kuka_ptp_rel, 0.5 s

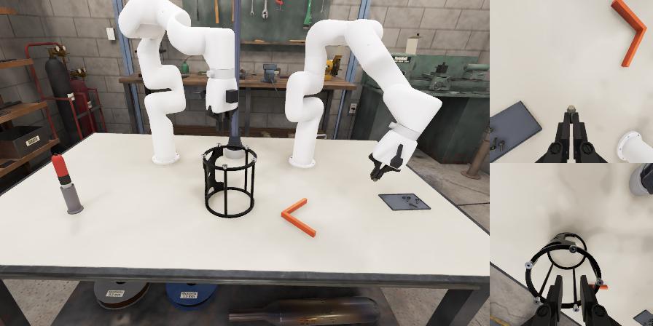R joints 39 -13 7 121 2 71 0, 343 -27 282, 0 1 -100, -71 71 0, 24. L joints -32 -2 -4 135 17 59 -67, 391 508 136, 0 -31 -95, -36 -89 29, 4. Camera 1145 40 559, -89 1 -46, 0 100 3

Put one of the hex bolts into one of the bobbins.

R: PTP_REL {A1 -3.16, A2 3.85, A3 2.74, A4 -6.69, A5 -0.31, A6 2.89, A7 30.42}
L: PTP_REL {A1 3.80, A2 -2.94, A3 0.70, A4 0.10, A5 13.10, A6 12.69, A7 -17.41}
L: GRIP(1.9)
